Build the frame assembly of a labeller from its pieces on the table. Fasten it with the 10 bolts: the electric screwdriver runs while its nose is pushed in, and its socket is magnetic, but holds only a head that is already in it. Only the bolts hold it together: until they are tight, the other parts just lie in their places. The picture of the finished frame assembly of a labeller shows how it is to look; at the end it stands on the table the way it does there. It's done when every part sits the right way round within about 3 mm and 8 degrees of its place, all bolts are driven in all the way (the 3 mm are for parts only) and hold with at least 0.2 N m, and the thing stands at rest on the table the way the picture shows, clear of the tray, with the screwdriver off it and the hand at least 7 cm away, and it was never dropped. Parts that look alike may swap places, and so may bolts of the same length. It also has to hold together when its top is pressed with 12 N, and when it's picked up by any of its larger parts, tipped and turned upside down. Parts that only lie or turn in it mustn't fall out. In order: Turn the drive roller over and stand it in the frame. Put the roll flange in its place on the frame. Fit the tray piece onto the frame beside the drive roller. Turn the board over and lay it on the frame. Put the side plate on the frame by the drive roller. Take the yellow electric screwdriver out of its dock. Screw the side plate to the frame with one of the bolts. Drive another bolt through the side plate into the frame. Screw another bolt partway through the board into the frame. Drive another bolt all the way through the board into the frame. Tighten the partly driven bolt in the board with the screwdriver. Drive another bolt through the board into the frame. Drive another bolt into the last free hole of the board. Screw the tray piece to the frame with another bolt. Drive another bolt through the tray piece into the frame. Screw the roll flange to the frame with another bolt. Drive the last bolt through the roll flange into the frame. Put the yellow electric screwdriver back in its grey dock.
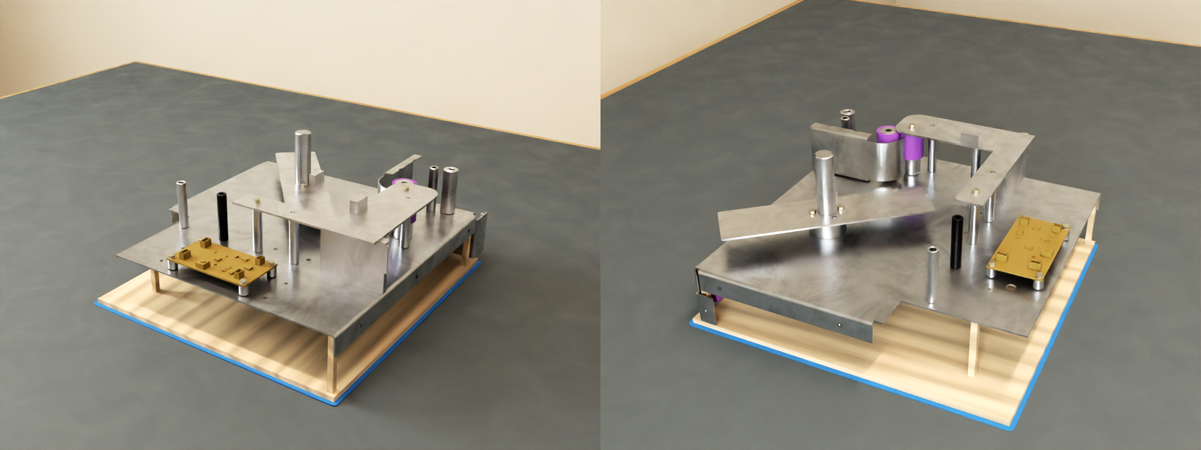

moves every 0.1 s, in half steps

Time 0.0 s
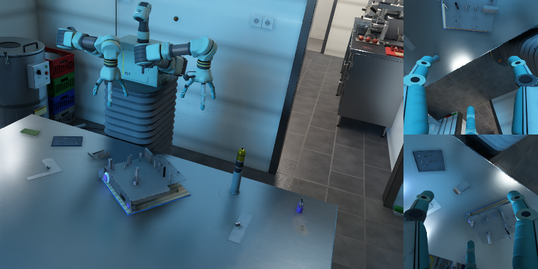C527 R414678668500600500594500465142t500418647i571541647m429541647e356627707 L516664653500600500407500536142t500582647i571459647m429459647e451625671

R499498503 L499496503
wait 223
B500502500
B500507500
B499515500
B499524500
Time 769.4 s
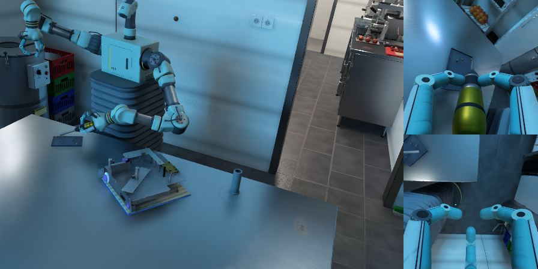C527 R294670761501600500435500576036t500474633i523513633m478513633e278640823 L375735692413548512461419543028t500522631i518491632m479490632e495714692

L492470502437538497500
L491468505436540495500
L489466506437538492500
L479458507449534480500
L465444507461526464500
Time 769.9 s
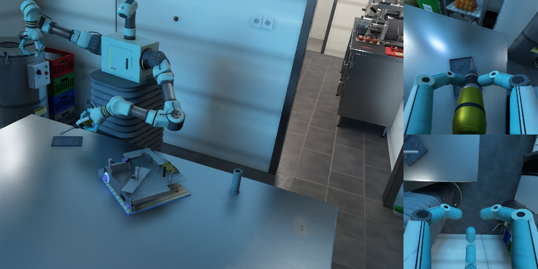C527 R294670761500600500435500576036t500474633i523513633m478513633e278640823 L372729693420559511477452585028t500522631i518491632m479490632e489704683

L446432506475516448500
L434426508482508435500m518512487
L423428509486502426500
L417430510487500423500
L413440512489500422500
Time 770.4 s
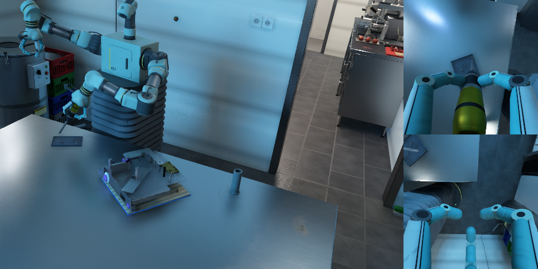C527 R294670761500600500435500576036t500474633i523513633m478513633e278640823 L359717693455589506468478592028t500522631i518491632m479490632e451678669

L411450511488500425500
L422462511490500438500
L441472508491498453500
L466482504494498471500
hold
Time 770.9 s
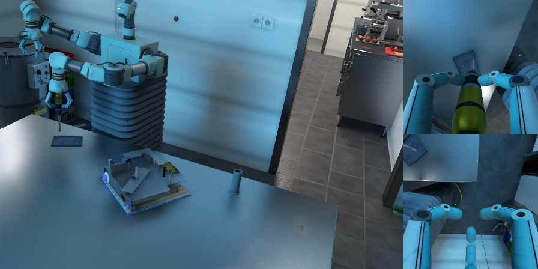C527 R294670762501600500435500576036t500474633i523513633m478513633e278640823 L345711695495600500463498593028t500522631i519491632m479490632e415654679

hold
L503496501
hold
hold
hold
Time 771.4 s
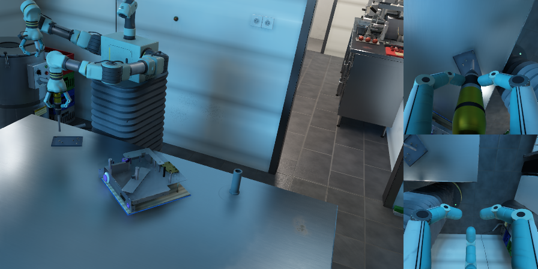C527 R294670761501600500435500576036t500474633i523513633m478513633e278640823 L344710695499600499463500593028t500522631i519491632m479490632e413653680

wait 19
Lm518512486
hold
hold
Lt500482487
hold
hold
hold
hold
hold
hold
hold
hold
hold
hold
hold
hold
hold
Lm519512486
hold
hold
Li480514481
hold
hold
hold
hold
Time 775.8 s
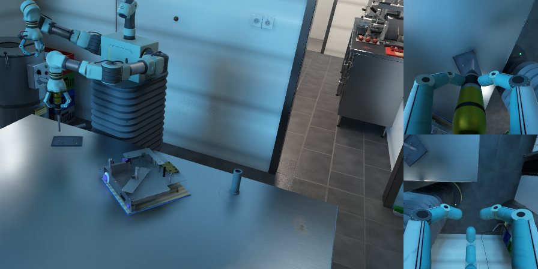C527 R294670762501600500435500576036t500474633i523513633m478513633e278640823 L344710695499600499463500593028t500522631i519491632m479490632e413653680

L504496503500494500500
L502498504500488500500
L499500507500472500500
L498502510499456498500
L498504513497442499500
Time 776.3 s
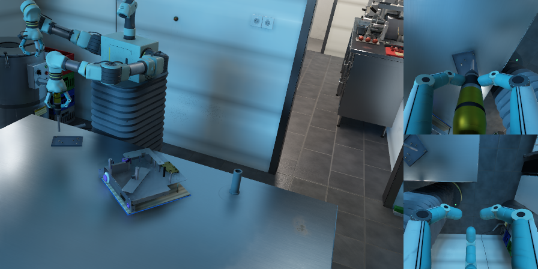C527 R294670761501600500435500576036t500474633i523513633m478513633e278640823 L343711696499600499451500587028t500522631i519491632m479490632e413654680

L497506515497436499500
L495506516496434500500e481524512
Re499500498 L497506515497436499500
L499504512497448499500
L499498507498462501500
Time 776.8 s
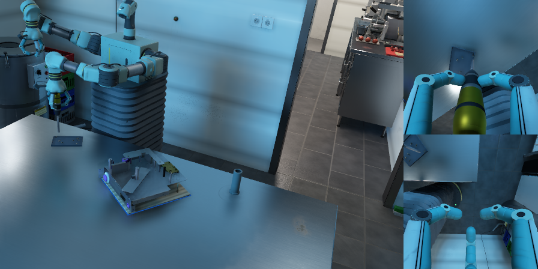C527 R294669761501600500435500576036t500474633i523513633m478513633e278640823 L342713699501600497416503554028t500522631i519491632m479490632e410658682

L501498506498478501500
L502498504
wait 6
Li479514482
hold
hold
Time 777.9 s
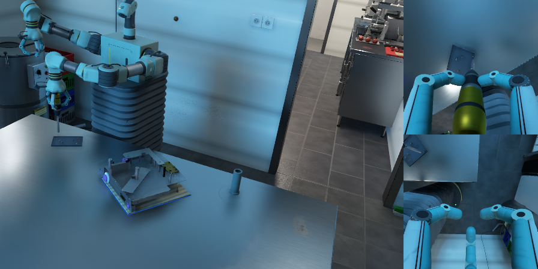C527 R294670761501600500435500576036t500474633i523513633m478513633e278639823 L342714699501600496412503548028t500522631i519491632m479490632e409658682

hold
hold
hold
hold
hold
Lt500482488
hold
hold
hold
hold
hold
hold
hold
hold
hold
hold
Lm520512485
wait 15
Li479513482
hold
hold
L503496501
L502500499
L500502500
L499506498
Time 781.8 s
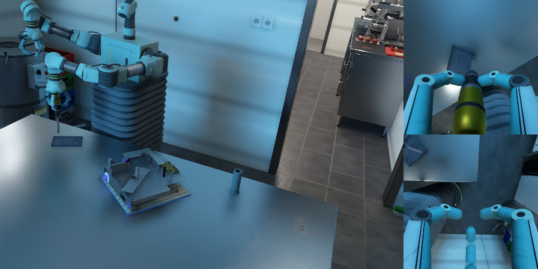C527 R294670762501600500435500576036t500474633i523513633m478513633e278639823 L341714699501600496412503548028t500522631i518491632m479490632e409659682

L497506499
L496506497
L496506497
L498506496
L499506498
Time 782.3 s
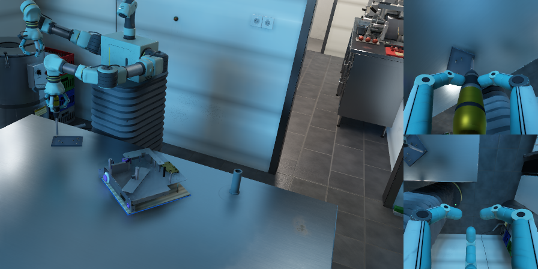C527 R294670762501600500435500576036t500474633i523513633m478513633e278639823 L340717698501600496412503548028t500522631i518491632m479490632e408660683

L499504498
L499504498
L499504498
hold
L503502501
